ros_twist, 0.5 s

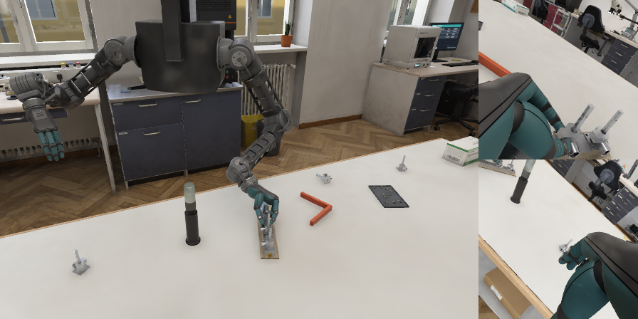R 440 -330 233, 0 0 -100, 70 72 0, 96, tips 15 -12 123, 21 106 124, 4 106 125, -13 107 122. L 500 392 46, 83 7 -55, 8 -100 0, 4, tips 15 -31 124, 16 -55 125, 7 -45 63, -10 -43 56. Base. Camera 1291 377 685, -88 -9 -46, -11 99 1

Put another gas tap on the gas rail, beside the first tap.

right_twist: {linear: {x: 0.000, y: 0.000, z: 0.000}, angular: {x: 0.00, y: 0.00, z: 0.00}}
right_gripper: {position: 0.096}
right_thumb: {thumb_x: 0.000, thumb_y: 0.000, thumb_z: 0.000}
right_index: {index_x: 0.000, index_y: 0.000, index_z: 0.000}
right_middle: {middle_x: 0.000, middle_y: 0.000, middle_z: 0.000}
right_ring: {ring_x: 0.000, ring_y: 0.000, ring_z: 0.000}
left_twist: {linear: {x: 0.000, y: 0.000, z: -0.010}, angular: {x: -0.01, y: 0.00, z: -0.01}}
left_gripper: {position: 0.000}
left_thumb: {thumb_x: 0.000, thumb_y: 0.000, thumb_z: 0.000}
left_index: {index_x: 0.000, index_y: 0.000, index_z: 0.000}
left_middle: {middle_x: 0.000, middle_y: 0.000, middle_z: 0.000}
left_ring: {ring_x: 0.000, ring_y: 0.000, ring_z: 0.000}
cmd_vel: {linear: {x: 0.000, y: 0.000}, angular: {z: 0.000}}
